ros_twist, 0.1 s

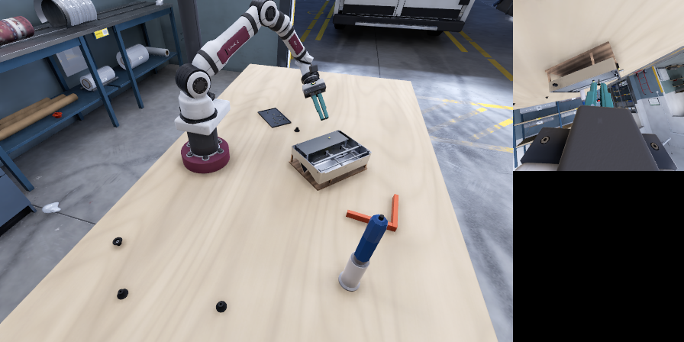R 382 231 115, 49 -67 -56, 87 37 31, 6. Camera 400 -648 591, -23 71 -66, 95 30 0

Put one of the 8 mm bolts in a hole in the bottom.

twist: {linear: {x: 0.097, y: -0.075, z: 0.022}, angular: {x: -0.53, y: 0.04, z: 0.54}}
gripper: {position: 0.005}
